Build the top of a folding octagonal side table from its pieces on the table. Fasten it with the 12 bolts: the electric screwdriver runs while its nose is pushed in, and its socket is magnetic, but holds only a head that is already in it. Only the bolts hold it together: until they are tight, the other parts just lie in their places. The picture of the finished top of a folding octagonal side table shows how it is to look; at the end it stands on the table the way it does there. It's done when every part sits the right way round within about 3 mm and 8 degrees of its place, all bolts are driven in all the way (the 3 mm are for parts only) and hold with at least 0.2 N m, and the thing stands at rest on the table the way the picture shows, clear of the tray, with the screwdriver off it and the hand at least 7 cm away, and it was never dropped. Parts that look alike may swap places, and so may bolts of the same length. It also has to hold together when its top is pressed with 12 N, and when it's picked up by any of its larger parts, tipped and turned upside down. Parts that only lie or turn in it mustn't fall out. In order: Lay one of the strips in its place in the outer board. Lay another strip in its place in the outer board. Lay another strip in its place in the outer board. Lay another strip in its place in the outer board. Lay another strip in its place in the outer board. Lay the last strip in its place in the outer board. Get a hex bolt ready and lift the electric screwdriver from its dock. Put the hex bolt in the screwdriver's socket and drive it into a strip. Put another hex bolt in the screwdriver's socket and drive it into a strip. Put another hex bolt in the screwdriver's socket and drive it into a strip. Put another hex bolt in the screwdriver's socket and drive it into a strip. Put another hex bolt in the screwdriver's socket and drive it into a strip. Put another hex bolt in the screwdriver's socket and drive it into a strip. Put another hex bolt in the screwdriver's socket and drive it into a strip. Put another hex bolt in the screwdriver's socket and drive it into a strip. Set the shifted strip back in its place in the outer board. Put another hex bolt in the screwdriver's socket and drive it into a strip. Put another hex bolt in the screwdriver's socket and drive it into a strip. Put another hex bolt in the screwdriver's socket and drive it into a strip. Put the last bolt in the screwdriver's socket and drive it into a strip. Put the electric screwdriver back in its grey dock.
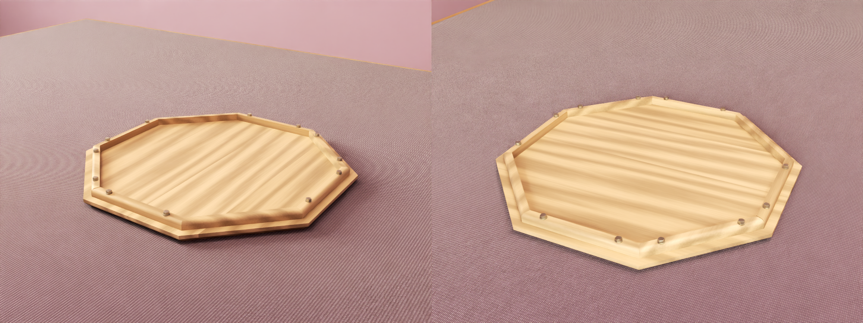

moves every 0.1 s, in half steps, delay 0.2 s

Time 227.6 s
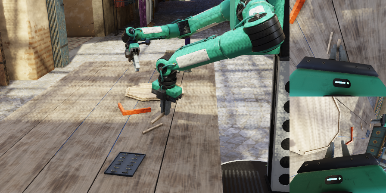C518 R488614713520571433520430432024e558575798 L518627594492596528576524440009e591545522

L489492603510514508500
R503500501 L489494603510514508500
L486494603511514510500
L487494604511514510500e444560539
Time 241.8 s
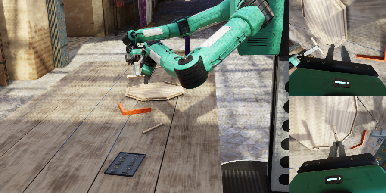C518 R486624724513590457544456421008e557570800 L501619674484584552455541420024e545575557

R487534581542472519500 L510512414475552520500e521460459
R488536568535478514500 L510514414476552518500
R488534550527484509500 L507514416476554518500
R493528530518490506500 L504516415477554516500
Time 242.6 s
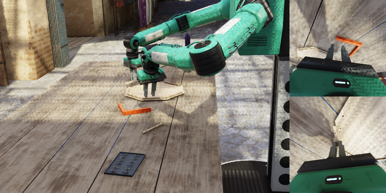C518 R481638748500600500569500428008e556566801 L503626636492595529403499475024e557561540

L511518411478558507500
L511518411478558507500
L508520410480558505500
L507520416482556502500
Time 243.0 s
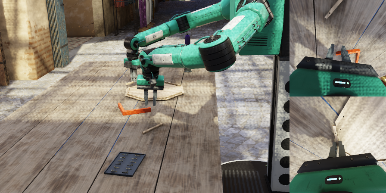C518 R481638748500600500570500428008e556566801 L504630619495598518401493513024e562558536

L507520425483550499500e514484489
L506522437486544500500
L505522452490534499500
L504522469492522498500
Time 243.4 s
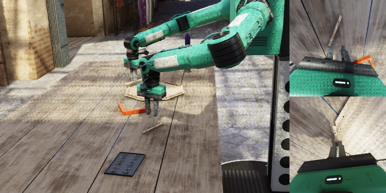C518 R481638748500600500570500428008e556566801 L506635598499600504417497556024e569554531

L500518486496512500500
L501512497
hold
L503500501
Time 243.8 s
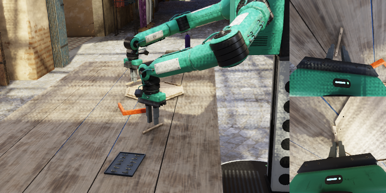C518 R481638748500600500570500428008e556566801 L506640592500600500426500568024e569554531

hold
hold
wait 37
R507504496 L499502503
R512508493 L498508501
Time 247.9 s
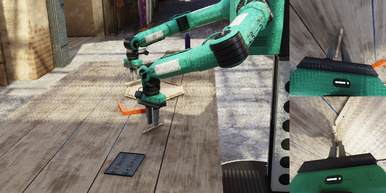C518 R481638748500600500570500428008e556566801 L506641592500600500426500568024e569554531

R514510489 L498514501
R513510490 L499514503
R512510493 L501512502
R508508497 L501510502
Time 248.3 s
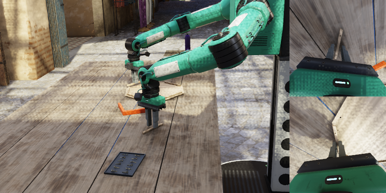C518 R483641746500600500570500428008e556567801 L505644592500600500426500568024e568556532

R506504499 L501506502
R503502498 L501504502
R502502499
R503504501 L503500501
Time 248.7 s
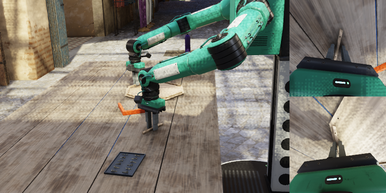C518 R484642745500600500570500428008e557568801 L505646592500600500426500568024e568556532

R503506501
R503508501
L501498502
R501508502 L501498502500500500476
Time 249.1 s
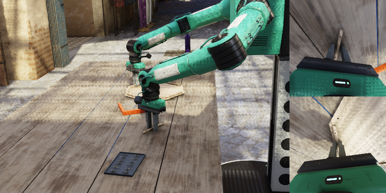C518 R484643745499600500570500428008e557568801 L505646592500600500426500568024e568556532

hold
hold
hold
hold
hold
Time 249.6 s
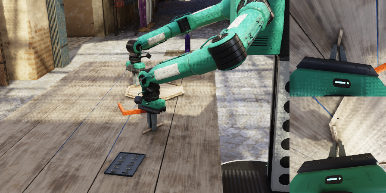C518 R484643745500600500570500428008e557568801 L506646592500600500426500568008e568557532

hold
hold
hold
hold
hold
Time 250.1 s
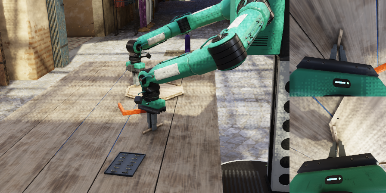C518 R484643745500600500570500428008e557568801 L506646592500600500426500568008e568557532

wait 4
R503506501
R503502501
R506502501
hold
R504502502
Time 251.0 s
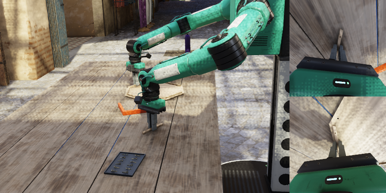C518 R484643745500600500570500428008e557568801 L505646592500600500426500567008e568557532

hold
R501500502500500500500
hold
hold
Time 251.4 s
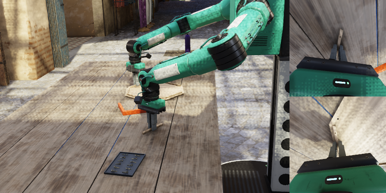C518 R484643745500600500570500428008e557568801 L505646592500600500426500568008e568556532

R503500501
hold
R503502501
R501504502
R501506502
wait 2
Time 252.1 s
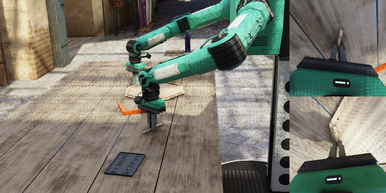C518 R484643745501600501570500428008e556568801 L505646592500600500426500568008e568556532

R504506502
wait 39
R504506502500500500515
R504506502500500500510
hold
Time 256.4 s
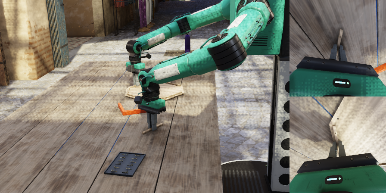C518 R484643745500600501570500428008e556568801 L505646592500600500426500568008e568557532

hold
R501496502498500501506 L501494502
R500488500 L501486502
R501474506500500500500 L504474507500498500500
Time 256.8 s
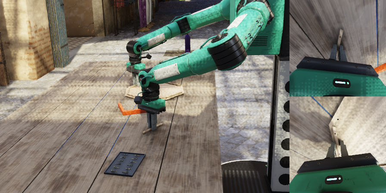C518 R485644745500600500570500428023e557569801 L505646592500600500426500568008e568556532

R511462521 L509460522500496500500
R517458543 L516456544500494500500
R525464571 L525464571499488498500
R530474590 L531476591499486498500
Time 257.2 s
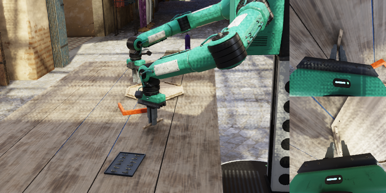C518 R486637750500600500570500428024e559565806 L507639597500600501424500565008e567555532

R527482596 L535482601500484500500e451520535
R528488598500498500500 L537484602500484500500
R531494599 L540486598500484500500
R533498599 L540490595500484500500
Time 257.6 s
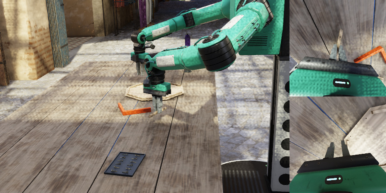C518 R492633770500600500570500429024e570561818 L514634618500600500417500556008e558559539

R534500597 L537494594500484500500
R533500595 L536498595500484500500
R533500599500498500500 L540500598502484499500e444534570
R536500600 L539498596502484499500
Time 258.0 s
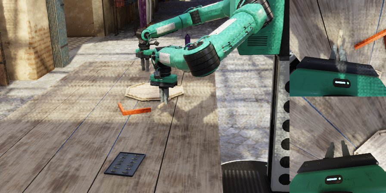C518 R499633791500600500570500429024e583559827 L522633639500600500411500545008e547567550

R537500597 L537498597500484500500
R534500592 L536498600500484500500
R533500595500500500500e538484519 L539498601500484500500
R534500597 L538496599500484500500
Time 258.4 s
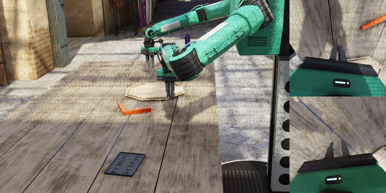C518 R505633810500600500571500430024e592557832 L528633658500600500407500535008e539573563

R536500595500498500500 L537498597502484499500
R539504596 L535498598503484501500
R540506598 L537500597501484502500
R536508593 L537502597500484500500
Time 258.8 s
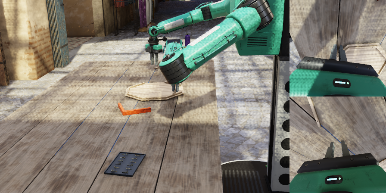C518 R512634832500600500572500430024e601554837 L536633680501600500403501524008e530581584

R531508584 L535504598500484500500e493520606
R527512573 L532506593500484500500
R520514558 L529508585503486501500
R514516541 L528510575503488501500
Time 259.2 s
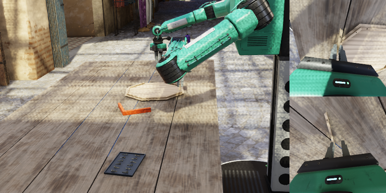C518 R520637854500600500572500430024e607553838 L544634704501600499401501510008e528588613

R507514519 L524514561503490501500
R503512505 L517516543500492500500
L509516522
L504512507
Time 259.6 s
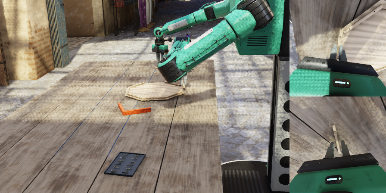C518 R521641860500600500572500430024e607555838 L549637718501600500400501502008e530592628

hold
R502496499
hold
hold
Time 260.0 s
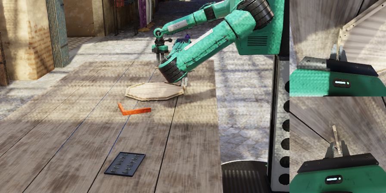C518 R521641860500600500572500430024e607555838 L549639719501600500400501502008e531592629

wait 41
R501498497 L501500497
R498502497501498502500 L493502497
R498506497 L485506495501500502500
R499510498 L483508496
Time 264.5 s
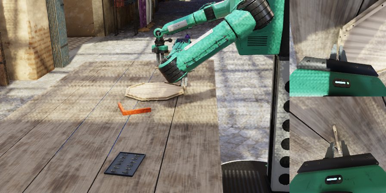C518 R521641860500600500572500431024e607555838 L548639719501600500400501502008e531592628

R502512499 L486510497
R503512498 L490508499
R503510498 L494506501
R503506498 L497504499
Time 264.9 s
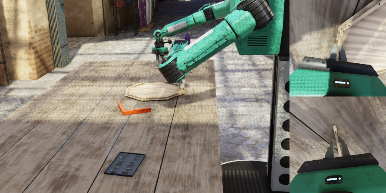C518 R521644860500600500572501431024e606556838 L545642719500600500400500502008e531592627

R502502499 L499504498
R501500497 L502504499
R502500496 L502504499
L502504499
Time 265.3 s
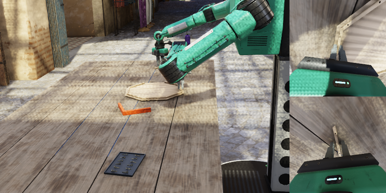C518 R521646860500600500572501431024e606557837 L544643719500600500400500502008e531593627

L501504497
hold
R501496497500500500476 L503504498
hold
hold
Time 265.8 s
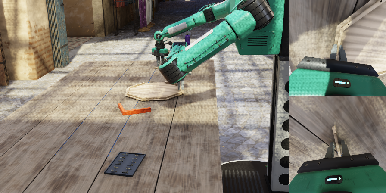C518 R521646860499600500572501431024e606557837 L544643719500600500400500502008e531593627

R502498499
hold
hold
hold
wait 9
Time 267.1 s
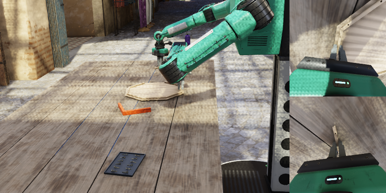C518 R521646860499600500572500431008e606557837 L544643719500600500400500502008e531593627

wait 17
L502504499500500500514
L502504499500500500510
hold
hold
R502494499 L501498497
R502484499 L501488497
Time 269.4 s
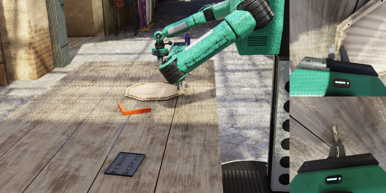C518 R521646860499600500572500431008e606557837 L545644720500600500400500502018e531593627

R500472493500496500500 L498474489500496500500
R499458475500486500500 L496458474500486500500
R498454454500470500500 L489454452500472500500
R493460432500454500500 L480462426500456500500
